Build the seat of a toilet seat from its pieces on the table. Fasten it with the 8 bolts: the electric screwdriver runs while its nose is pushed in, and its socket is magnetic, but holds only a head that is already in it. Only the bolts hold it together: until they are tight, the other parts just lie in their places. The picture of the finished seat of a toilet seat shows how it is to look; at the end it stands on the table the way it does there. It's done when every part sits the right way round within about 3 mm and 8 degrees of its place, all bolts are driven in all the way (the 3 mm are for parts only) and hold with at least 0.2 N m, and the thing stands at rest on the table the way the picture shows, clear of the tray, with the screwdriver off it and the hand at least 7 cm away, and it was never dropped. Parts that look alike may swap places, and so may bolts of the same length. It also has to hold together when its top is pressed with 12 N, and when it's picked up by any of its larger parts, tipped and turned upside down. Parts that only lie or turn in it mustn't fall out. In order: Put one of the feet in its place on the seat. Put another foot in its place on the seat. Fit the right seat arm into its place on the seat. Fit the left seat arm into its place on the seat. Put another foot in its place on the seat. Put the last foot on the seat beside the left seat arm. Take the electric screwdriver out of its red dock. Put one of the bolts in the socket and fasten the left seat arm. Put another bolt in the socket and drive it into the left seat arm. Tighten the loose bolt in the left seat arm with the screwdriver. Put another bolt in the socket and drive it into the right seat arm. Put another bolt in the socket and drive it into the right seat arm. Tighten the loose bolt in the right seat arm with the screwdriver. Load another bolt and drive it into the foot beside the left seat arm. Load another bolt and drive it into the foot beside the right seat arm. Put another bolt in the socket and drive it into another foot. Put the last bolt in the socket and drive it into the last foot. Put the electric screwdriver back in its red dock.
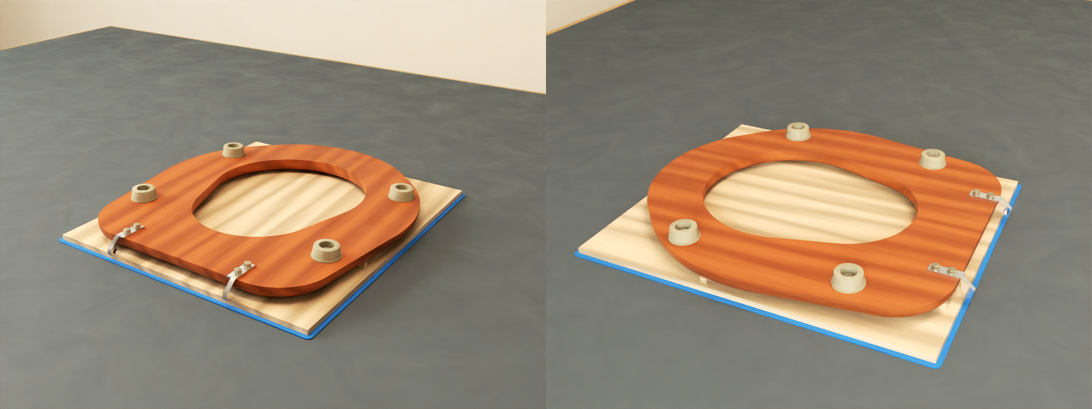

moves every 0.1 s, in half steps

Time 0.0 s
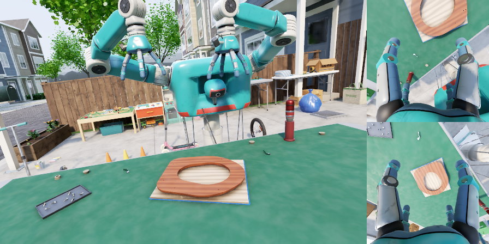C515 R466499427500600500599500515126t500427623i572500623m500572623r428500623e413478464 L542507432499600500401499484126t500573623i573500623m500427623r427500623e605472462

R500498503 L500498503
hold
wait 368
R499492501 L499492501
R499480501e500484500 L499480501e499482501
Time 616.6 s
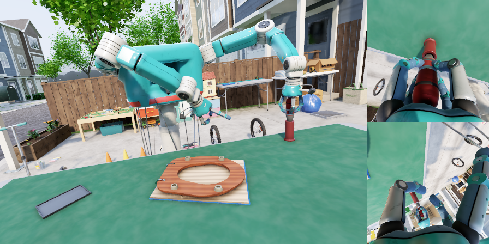C515 R526554462543572554545430556013t500487612i596500609m500513611r404500609e442475429 L621559474500599510471509405023t500517620i518500622m500481622r480500622e613462525

hold
hold
L499496501
hold
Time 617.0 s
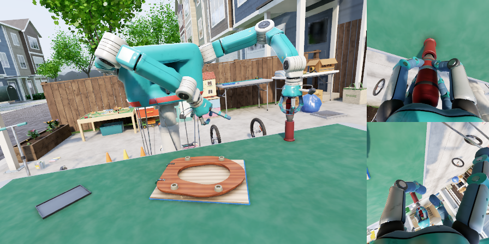C515 R526554462543572554545430556013t500487612i596500609m500513611r404500609e442475429 L621560474500599510471510405023t500517620i518500622m500481622r480500622e613462525

L497498500
L499502501
L499502501
L499500501
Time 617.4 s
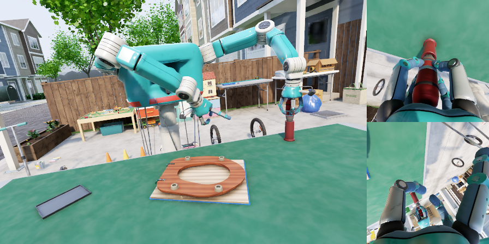C515 R526554462543572554545430556013t500487612i596500609m500513611r404500609e442475429 L620561474500599510471510405023t500517620i518500622m500481622r480500622e613463524

hold
L501498501t500477486i465500474m500536473r535500474
Lt500489495i482500491m500518491r518500491
Lt500501500i501500500m500499500r499500500
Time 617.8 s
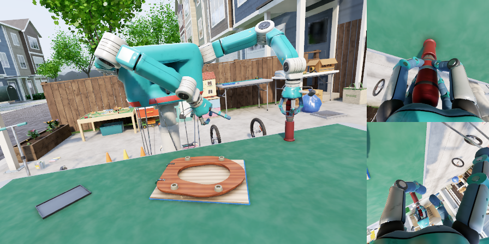C515 R526554462543572554545430556013t500487612i596500609m500513611r404500609e442475429 L621561474500599510471509405023t500518621i518500622m500481622r480500622e613463524

Lt500502500i502500500m500498500r498500500
Lt500503500i503500500m500497500r497500500
Lt500503500i504500500m500497500r496500500
Lt500511501i511500500m500489500r489500500
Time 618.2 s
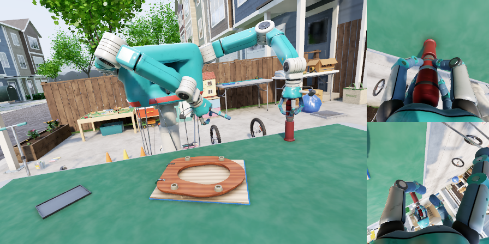C515 R526554462543572554545430556013t500487612i596500609m500513611r404500609e442475429 L621561474500599510471510405031t500522621i522500622m500477623r476500623e613463524

L499496501t500512501
Lt500509501i509500500
Lt500504501i505500500
Lt500503501i504500501m500497500r497500500
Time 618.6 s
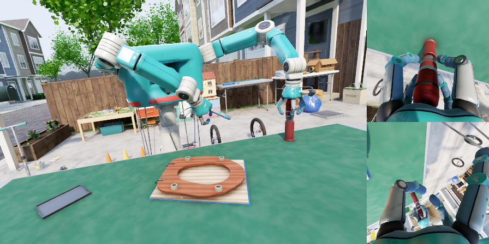C515 R526554462543572554545430556013t500487612i596500609m500513611r404500609e442475429 L621561474500599510471510405051t500532622i532500622m500468623r467500623e613463524

Lt500507501i508500501m500493501r493500501
L499492501t500503500i503500500m500497500r498500500
L499482501t500506500i507500500m500493500r493500500
L499470499t500504500
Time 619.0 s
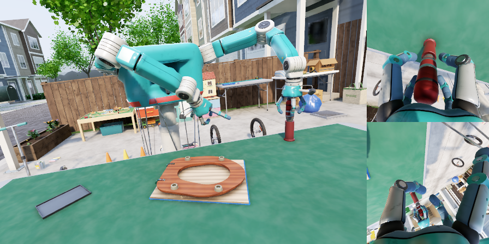C515 R526554462543572554545430556013t500487612i596500609m500513611r404500609e442475429 L621559473500599510471509405062t500538623i538500623m500462623r462500623e613463525

L498454496
L500438494r498500500
L500430494
L498428493
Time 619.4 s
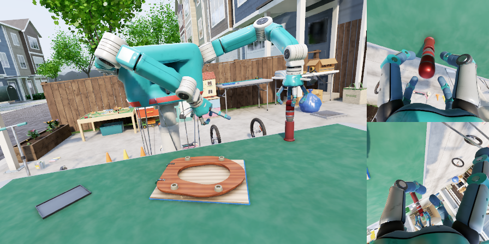C515 R526554462543572554545430556013t500487612i596500609m500513611r404500609e442475429 L621546472500600510471509405068t500540623i540500623m500459623r459500623e613458528

L498434493
L498440496
L499454499
L499468499e496484502
